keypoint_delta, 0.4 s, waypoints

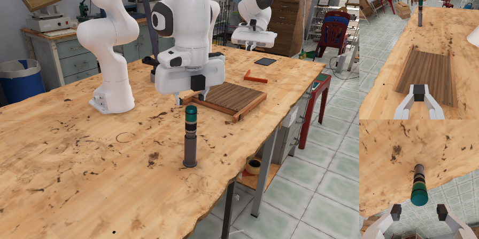R 32 327 686, 0 100 0, 92 0 40, 58. L 328 330 1245, -39 50 -78, -89 -1 45, 0. Camera 560, 0 50 87, 100 0 0

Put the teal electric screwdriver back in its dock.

R501483499500501502500501502 L500501500500498500499498500
